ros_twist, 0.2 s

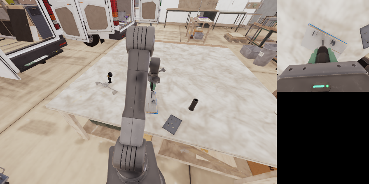R 573 -219 158, 0 0 -100, -93 -37 1, 32. Base. Camera -86 -12 736, 73 -10 -68, -13 -99 0

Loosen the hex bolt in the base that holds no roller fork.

twist: {linear: {x: 0.000, y: 0.000, z: 0.000}, angular: {x: 0.00, y: 0.00, z: 0.00}}
gripper: {position: 0.000}
cmd_vel: {linear: {x: 0.000, y: 0.000}, angular: {z: 0.00}}
